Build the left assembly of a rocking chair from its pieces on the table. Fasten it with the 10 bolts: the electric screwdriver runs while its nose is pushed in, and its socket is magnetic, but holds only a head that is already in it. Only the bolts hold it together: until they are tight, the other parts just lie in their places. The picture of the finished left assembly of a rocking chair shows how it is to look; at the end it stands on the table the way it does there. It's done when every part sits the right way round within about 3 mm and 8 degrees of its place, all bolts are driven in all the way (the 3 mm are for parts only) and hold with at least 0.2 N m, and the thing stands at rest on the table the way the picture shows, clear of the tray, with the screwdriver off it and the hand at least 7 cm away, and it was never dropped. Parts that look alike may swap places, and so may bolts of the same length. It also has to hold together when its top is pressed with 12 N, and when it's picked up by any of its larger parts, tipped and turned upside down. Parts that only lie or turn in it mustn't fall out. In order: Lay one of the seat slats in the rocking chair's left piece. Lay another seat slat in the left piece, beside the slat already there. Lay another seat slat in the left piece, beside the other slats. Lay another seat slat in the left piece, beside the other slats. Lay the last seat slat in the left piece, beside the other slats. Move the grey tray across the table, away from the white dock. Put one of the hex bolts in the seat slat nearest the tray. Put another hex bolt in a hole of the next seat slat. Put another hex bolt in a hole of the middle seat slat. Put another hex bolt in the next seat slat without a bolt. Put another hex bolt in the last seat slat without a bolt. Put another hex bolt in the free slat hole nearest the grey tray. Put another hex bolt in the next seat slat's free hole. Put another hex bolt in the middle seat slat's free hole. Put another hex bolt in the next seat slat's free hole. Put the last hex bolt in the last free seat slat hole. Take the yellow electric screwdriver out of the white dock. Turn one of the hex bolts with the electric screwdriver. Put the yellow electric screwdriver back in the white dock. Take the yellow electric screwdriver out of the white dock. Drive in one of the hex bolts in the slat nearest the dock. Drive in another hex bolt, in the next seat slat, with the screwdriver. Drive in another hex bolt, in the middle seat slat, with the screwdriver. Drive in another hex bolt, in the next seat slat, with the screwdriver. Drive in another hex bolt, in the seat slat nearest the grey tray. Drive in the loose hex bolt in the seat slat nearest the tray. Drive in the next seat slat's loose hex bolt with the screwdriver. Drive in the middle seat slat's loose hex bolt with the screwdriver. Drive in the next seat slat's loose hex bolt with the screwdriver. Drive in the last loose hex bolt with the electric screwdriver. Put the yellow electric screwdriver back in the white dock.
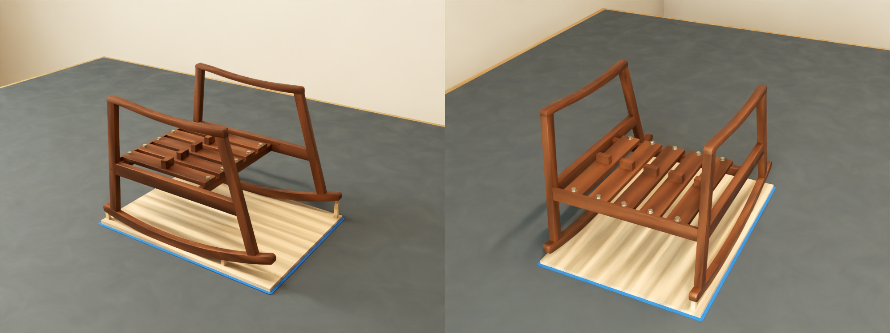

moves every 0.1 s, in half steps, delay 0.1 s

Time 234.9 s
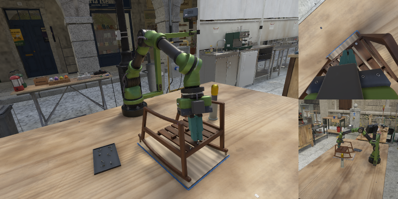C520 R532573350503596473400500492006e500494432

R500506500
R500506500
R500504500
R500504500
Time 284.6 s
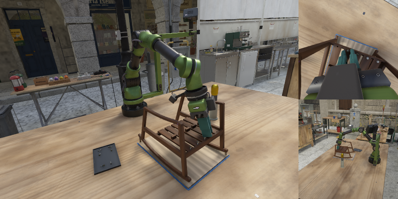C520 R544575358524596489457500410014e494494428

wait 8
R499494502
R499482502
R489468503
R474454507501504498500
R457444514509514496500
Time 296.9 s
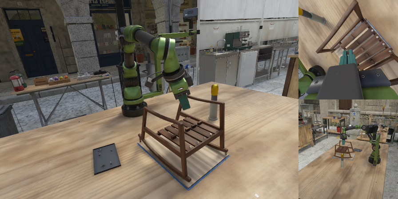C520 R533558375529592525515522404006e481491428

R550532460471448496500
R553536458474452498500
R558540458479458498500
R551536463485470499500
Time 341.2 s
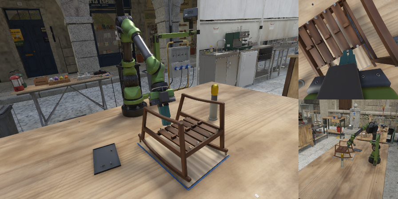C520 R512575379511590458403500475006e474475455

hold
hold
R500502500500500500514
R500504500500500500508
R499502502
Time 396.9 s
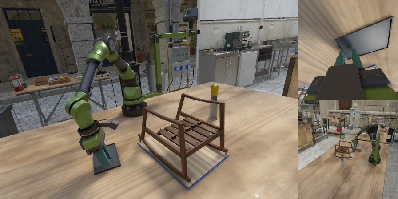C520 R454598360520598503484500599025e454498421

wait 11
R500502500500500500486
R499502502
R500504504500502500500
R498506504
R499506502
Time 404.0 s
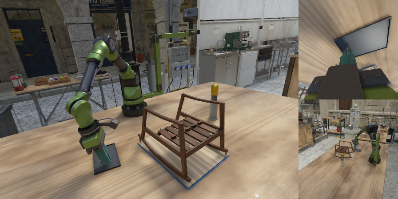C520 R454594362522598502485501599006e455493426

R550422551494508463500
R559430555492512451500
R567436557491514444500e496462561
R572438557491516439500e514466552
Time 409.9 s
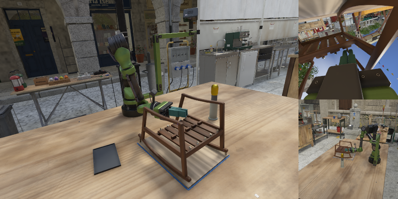C520 R534571391581496442558500582006e469497420

R500504500500500500508
hold
hold
hold
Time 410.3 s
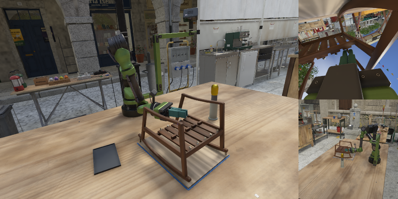C520 R534571391581496442558500582014e469498420

hold
hold
hold
hold
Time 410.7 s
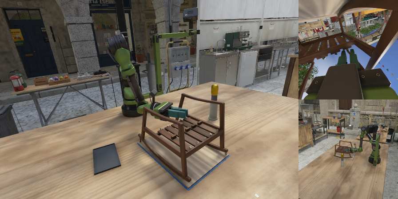C520 R534571391581496442558500582014e469498419

hold
hold
hold
hold
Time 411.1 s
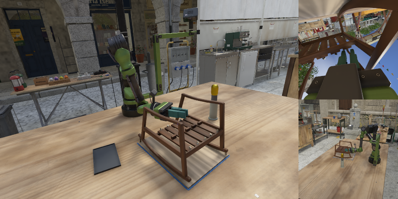C520 R534571391581496442558500582014e469498419

hold
hold
hold
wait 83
R495492502
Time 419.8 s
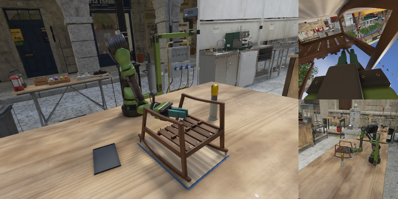C520 R534571391581496442558500582014e469498419

R490480506
R487460507496498503500
R487444500494494508500
R496436478485488517500
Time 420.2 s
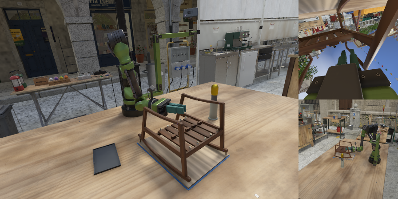C520 R531563392583497444556504583014e468489429

R507436456475480523540
R514444447466476527540
R516452447459474531540
R525454452455474531540
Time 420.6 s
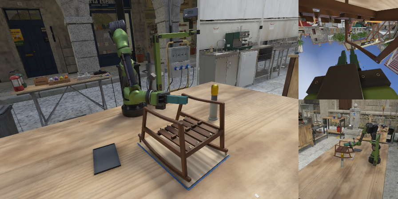C520 R534551381591503459538534586020e468481440

R533454458454476528537
R541454474452476527500
R548454489452476527500
R553458507453478525500
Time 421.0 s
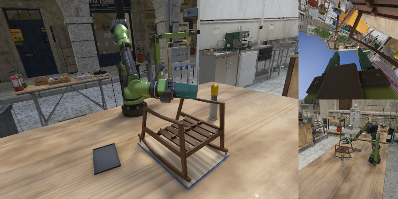C520 R543541375596511474511568572057e470480443

R555464524451478524500
R553470537451478524500
R549478545451476524500
R546482551450476526500
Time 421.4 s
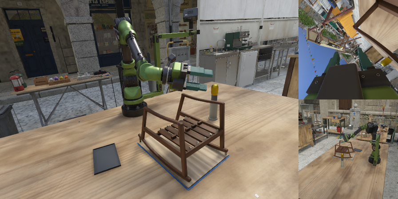C520 R554534382596522485486589542057e473477449

R545484553452476527500
R541488555452476527500
R537492555454476528500
R534498556456476529500
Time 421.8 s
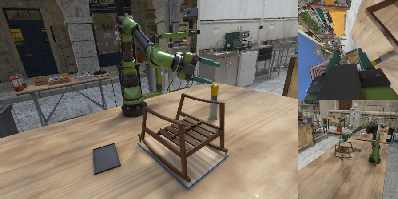C520 R563532394592538491462593504057e475474458

R531504557456474529500
R528508559458472530500
R524510558459470531500
R522510557461470532500
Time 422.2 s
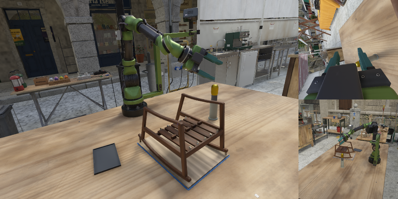C520 R569533406583556495446577466057e476473465

R519512555462470534500
R516514556464468535500
R514518552464468535500
R512522551465468536500
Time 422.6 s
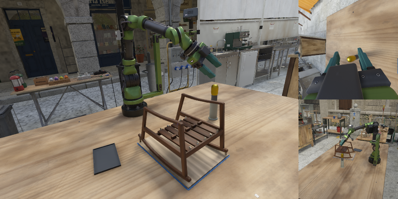C520 R573536418567574494442548434057e477472469

R511526548469466538500
R508536549473466540500
R505544552473466540500
R505552547477470535500
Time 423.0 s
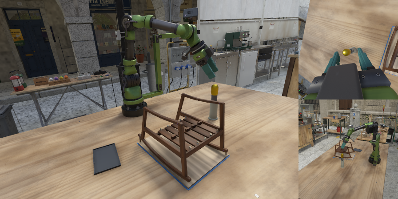C520 R575543430545589491452515413057e481473467

R505558539483476529500
R504552522490486520500
R506540510495492509500
R505528503498496504500
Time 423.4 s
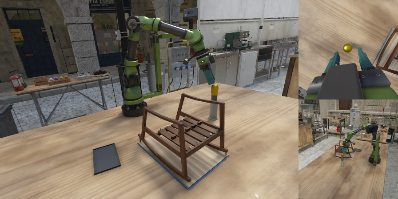C520 R577554435533594487462501407057e488475464

R504520500
R505514498
R504510497
R503506499
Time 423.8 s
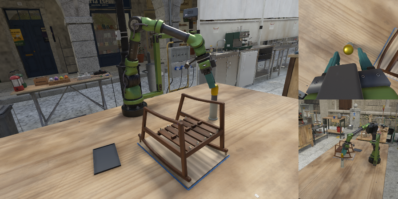C520 R578557435532594487463500407057e489476462

hold
hold
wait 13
R503506499
R506520497
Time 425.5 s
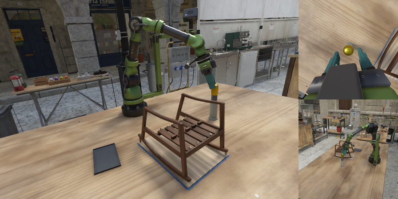C520 R578558435532594487463500407057e490476462

R509530496
R509530496
R509528496
R509526496
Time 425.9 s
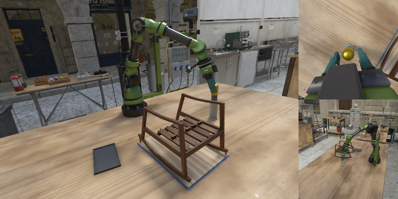C520 R580565434532594487463500407057e493478459

R508524497
R508522497
R506518497
R504512497
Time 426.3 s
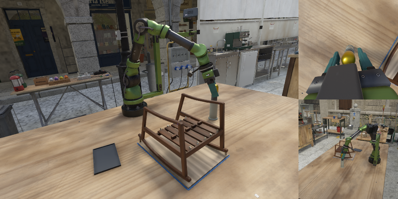C520 R582570433532594487463500407057e496479457

R503508499
hold
R502502501
R500500500499500502460
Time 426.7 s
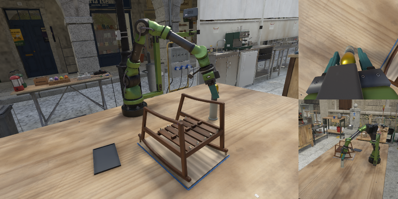C520 R582571433532594487463500407057e497480457

R501500498499500502460
R500500500500500500460
R500502500
hold
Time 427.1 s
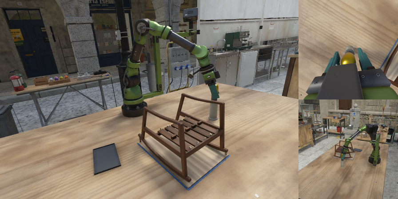C520 R582571433532594487463500407042e497480457

R500500500500500500460
R500500500500500500490
R500500500500500500490
R500500500500500500490
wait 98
R500488500
R498468499
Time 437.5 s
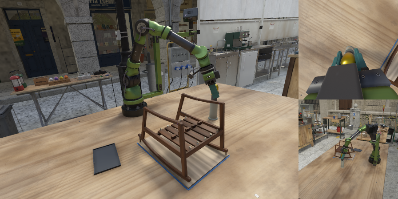C520 R582570433532594487463500407038e497480457

R498440499
R500414500
R501408498
R501420498
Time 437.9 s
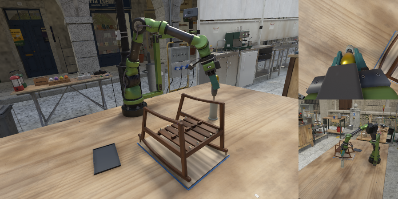C520 R582554433532594487463500407038e492477460

R502442496
R499462493
R491464482
R483452464
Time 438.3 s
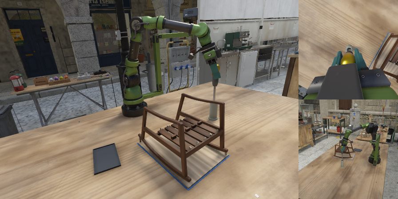C520 R581544431532594487463500407038e490476462

R475440444
R470436428
R466440417
R466448413
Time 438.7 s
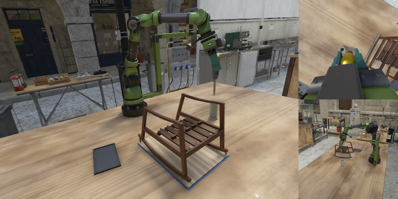C520 R575531416532594487463500407038e488476459

R467454406496502500500
R468458400485506499500
R469460398476512499500
R471464395470520498500
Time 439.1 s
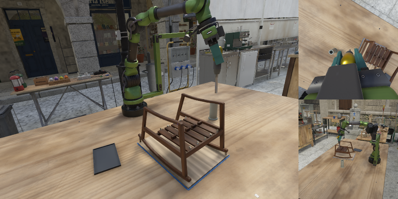C520 R568522395531592477459491409038e488477455

R473466396473524495500
R470466397481526493500
R468476400494528495500e510520455
R466492410505530496500
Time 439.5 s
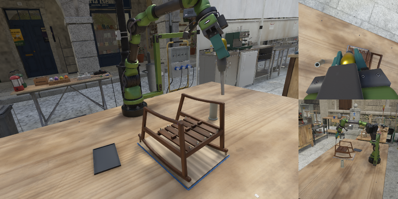C520 R561515373528587459442482421038e489480448

R470524428514530494500
R478558450523530494500
R487576473526526498500
R493574487521520499500
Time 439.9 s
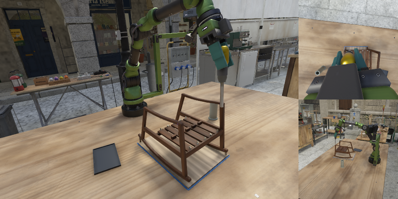C520 R556526361523592467425495434038e493487438

R497558496513512500500
R497540501507506499500
R499526502
R499516502
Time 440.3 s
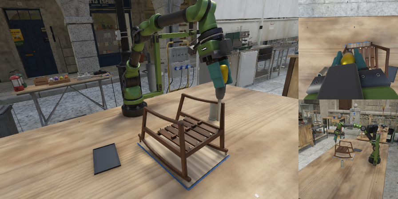C520 R555536360521594472421499438038e493489436

R500510500
R500508500
R500506500
R500502500
